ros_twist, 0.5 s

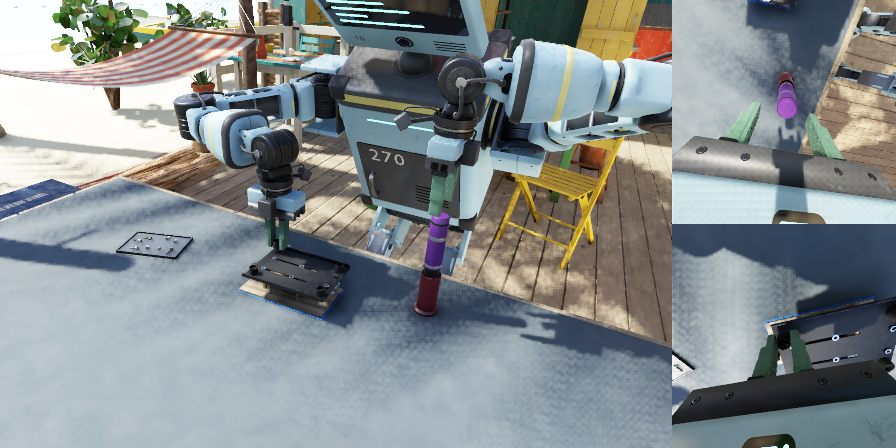R 436 -162 79, 0 0 -100, -5 100 0, 19. L 396 164 244, 1 0 -100, -100 0 -1, 64. Base. Camera 1109 324 566, -78 -40 -47, -47 88 4

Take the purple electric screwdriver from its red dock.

right_twist: {linear: {x: 0.000, y: 0.001, z: -0.010}, angular: {x: 0.00, y: 0.00, z: 0.00}}
right_gripper: {position: 0.009}
left_twist: {linear: {x: 0.000, y: 0.000, z: 0.000}, angular: {x: 0.00, y: 0.00, z: 0.00}}
left_gripper: {position: 0.064}
cmd_vel: {linear: {x: 0.000, y: 0.000}, angular: {z: 0.000}}
